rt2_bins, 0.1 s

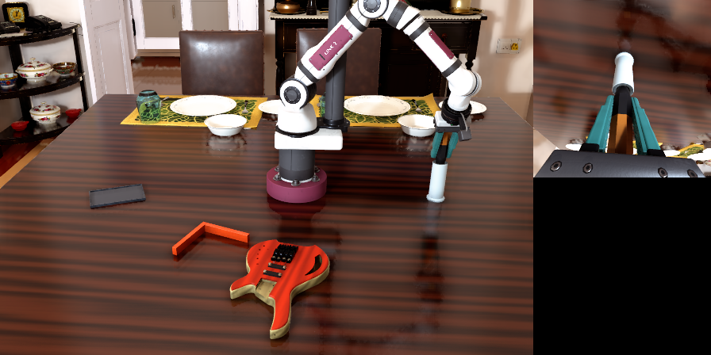R 36 383 894, -43 -2 -90, 3 -100 0, 27. Camera 1430 4 1467, -90 -6 -42, -6 100 -1

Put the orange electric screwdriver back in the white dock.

0 128 128 127 128 128 128 200
